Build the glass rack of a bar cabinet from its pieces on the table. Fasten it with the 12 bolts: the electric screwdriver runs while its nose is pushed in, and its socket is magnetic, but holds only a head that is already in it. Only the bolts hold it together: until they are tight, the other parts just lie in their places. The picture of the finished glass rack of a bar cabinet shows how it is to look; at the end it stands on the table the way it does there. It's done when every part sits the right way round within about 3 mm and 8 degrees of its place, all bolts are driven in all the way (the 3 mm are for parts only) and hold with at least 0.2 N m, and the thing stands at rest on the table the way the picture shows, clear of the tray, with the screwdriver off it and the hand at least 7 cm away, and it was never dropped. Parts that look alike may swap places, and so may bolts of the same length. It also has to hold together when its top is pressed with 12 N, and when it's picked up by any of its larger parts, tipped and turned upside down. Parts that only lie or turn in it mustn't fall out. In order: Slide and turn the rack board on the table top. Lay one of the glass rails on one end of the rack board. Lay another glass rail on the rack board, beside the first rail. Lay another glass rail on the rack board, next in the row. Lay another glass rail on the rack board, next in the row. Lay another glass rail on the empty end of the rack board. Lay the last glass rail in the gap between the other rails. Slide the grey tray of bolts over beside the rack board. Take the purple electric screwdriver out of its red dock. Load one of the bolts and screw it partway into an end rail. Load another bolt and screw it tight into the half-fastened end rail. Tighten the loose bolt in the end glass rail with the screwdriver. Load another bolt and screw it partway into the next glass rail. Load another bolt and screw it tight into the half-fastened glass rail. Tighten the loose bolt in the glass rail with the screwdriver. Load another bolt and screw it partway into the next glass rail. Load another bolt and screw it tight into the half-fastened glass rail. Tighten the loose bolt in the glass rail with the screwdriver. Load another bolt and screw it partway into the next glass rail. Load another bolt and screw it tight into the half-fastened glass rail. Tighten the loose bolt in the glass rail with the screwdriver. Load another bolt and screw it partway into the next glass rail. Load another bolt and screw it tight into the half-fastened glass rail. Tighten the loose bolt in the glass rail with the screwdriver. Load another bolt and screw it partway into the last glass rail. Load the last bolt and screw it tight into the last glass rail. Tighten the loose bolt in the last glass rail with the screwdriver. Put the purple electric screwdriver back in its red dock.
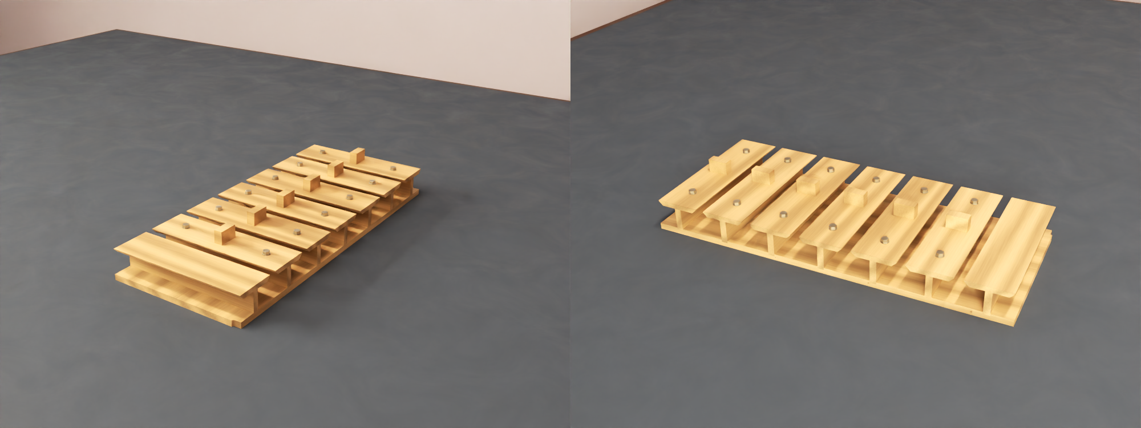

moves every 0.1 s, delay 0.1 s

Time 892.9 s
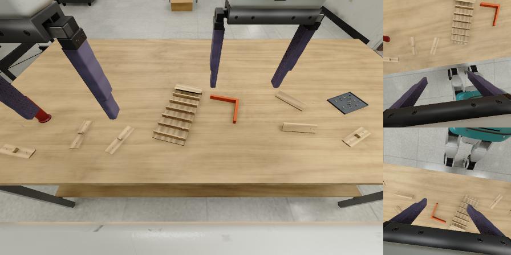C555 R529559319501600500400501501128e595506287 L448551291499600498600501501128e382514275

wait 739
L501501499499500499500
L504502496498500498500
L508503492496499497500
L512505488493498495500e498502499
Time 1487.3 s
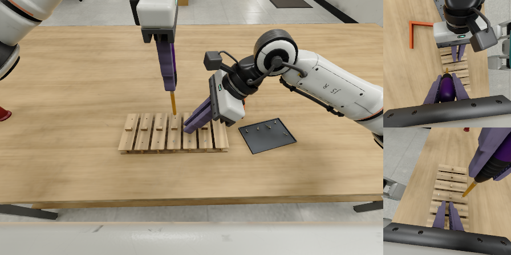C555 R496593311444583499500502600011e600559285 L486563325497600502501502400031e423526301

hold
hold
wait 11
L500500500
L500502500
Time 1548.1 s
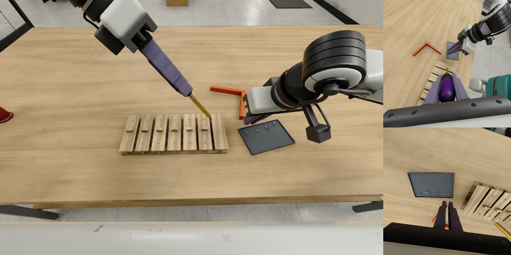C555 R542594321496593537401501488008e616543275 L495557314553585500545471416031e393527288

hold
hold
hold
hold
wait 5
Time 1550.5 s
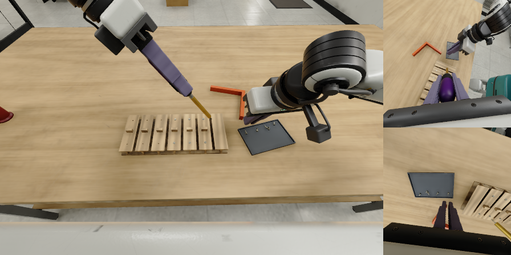C555 R542594321496593537401501488008e616543275 L495557314553585500545471416031e393527288

R500504499500498500500
R500509499500496500503
R501514499500494500500
R500518500500493500500
R500517500500495500500
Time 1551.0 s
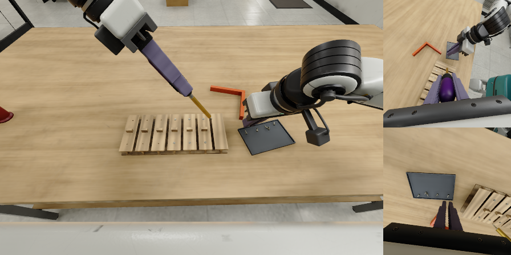C555 R542598321494593537402501481008e618545273 L495557314553585500545471416031e393527288

R501514500
R500510499501499500500
R500506500
hold
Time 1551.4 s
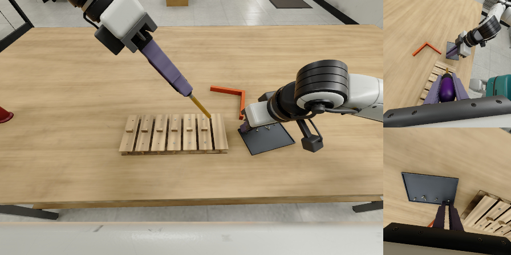C555 R542604321492593537403501477011e619547272 L495557314553585500545471416031e393527288

R500501500500500500496
L500500500
R500501500500500500496
hold
R500501500499500500497
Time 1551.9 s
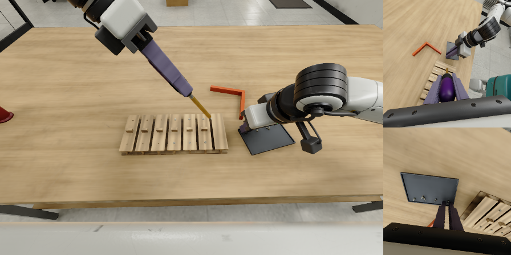C555 R542604321492592537403501477004e619547272 L495557314553585500545471416031e393527288

hold
hold
hold
hold
hold
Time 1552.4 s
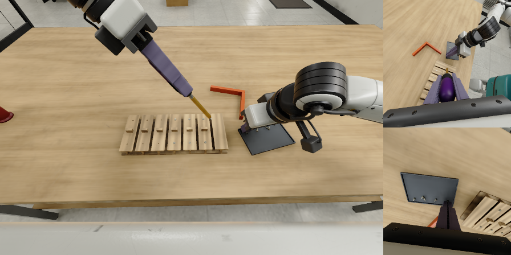C555 R542604321492593537403501477002e619547272 L495557314553585500545471416031e393527288

hold
Re499510498
hold
hold
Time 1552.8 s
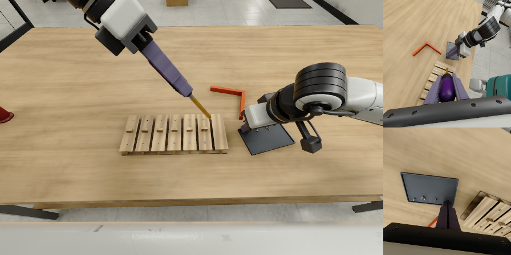C555 R542604321492593537403501477002e619549271 L495557314553585500545471416031e392528288

hold
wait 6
R500499500
R500497500500501500500
R501494500499504501500
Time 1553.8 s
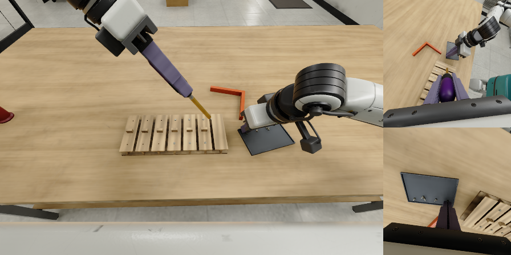C555 R542604321492593537403501477002e618550271 L495557314553585500545471416031e392528288

R504491499497508503500
R508491498494514505500
R511494497491520507500
R513497497489526508500 L502499499
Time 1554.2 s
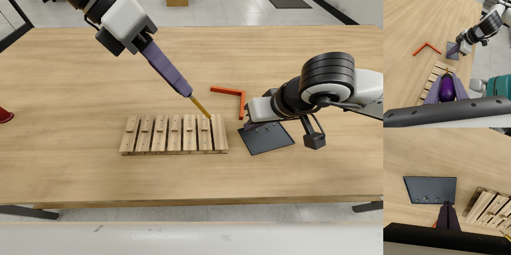C555 R545601320493595532400494493002e619548271 L495557314553585500545471416031e392528288

R514499495487529509500 L506500499
R514499495487530510500 L514500500
R514499496487531510500 L524500500
R514499496487531510500 L535501500
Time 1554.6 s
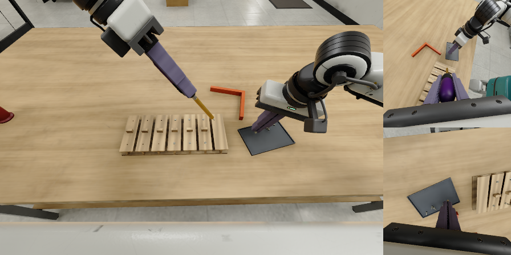C555 R550601318490598519407484533002e621548268 L498558314553585500545471416031e395527289

R514499495487531510500 L543502500
R514499495487531510500 L548503500
R513499496487531511500 L550503500e541493515
R512498496487531511500e511496482 L548503500
